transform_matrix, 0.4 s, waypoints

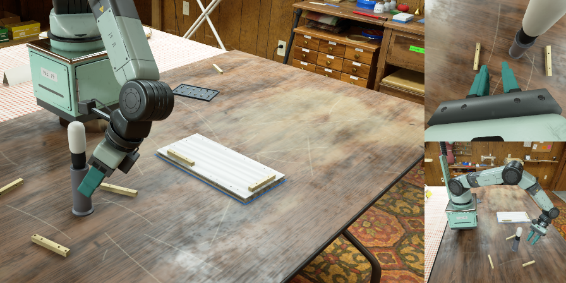R 445 -333 119, -45 -26 -85, -49 87 -1, 28. Camera 1155 -823 655, -57 68 -46, 75 66 5
matrix: -0.750 -0.485 -0.450 0.445 -0.407 0.874 -0.264 -0.333 0.521 -0.015 -0.853 0.119; gripper: 0.028

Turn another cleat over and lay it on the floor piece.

matrix: -0.801 -0.267 -0.536 0.419 -0.221 0.964 -0.150 -0.414 0.557 -0.002 -0.831 0.079
